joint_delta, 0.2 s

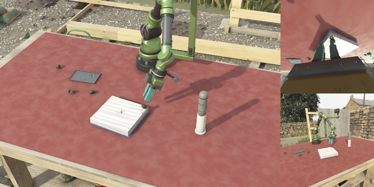R joints -52 26 -26 114 -31 49 86, 374 119 77, 22 -33 -92, 84 55 0, 20. Camera 1654 613 1116, -74 -31 -60, -37 93 -2

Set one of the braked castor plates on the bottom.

R540506462464541600544513
